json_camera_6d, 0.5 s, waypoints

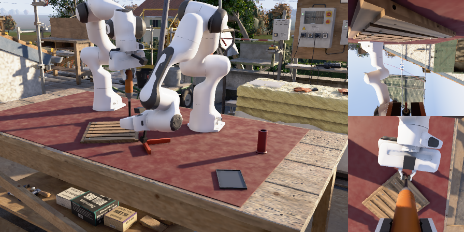R -201 -177 1548, 5 97 24, -58 22 -78, 34. L -193 11 1594, -72 -5 69, -68 20 -70, 12. Camera 1341, 1 -96 -28
{"right": {"position": [-0.201, -0.177, 1.548], "rotation": [0.813, 0.096, -0.575, -0.580, 0.223, -0.783], "gripper": 0.034}, "left": {"position": [-0.193, 0.011, 1.594], "rotation": [0.101, 0.979, 0.179, -0.682, 0.199, -0.704], "gripper": 0.012}}

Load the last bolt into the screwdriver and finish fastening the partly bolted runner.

{"right": {"position": [-0.201, -0.187, 1.545], "rotation": [0.812, 0.095, -0.575, -0.581, 0.222, -0.783], "gripper": 0.025}, "left": {"position": [-0.190, 0.011, 1.591], "rotation": [0.100, 0.979, 0.180, -0.682, 0.199, -0.704], "gripper": 0.009}}
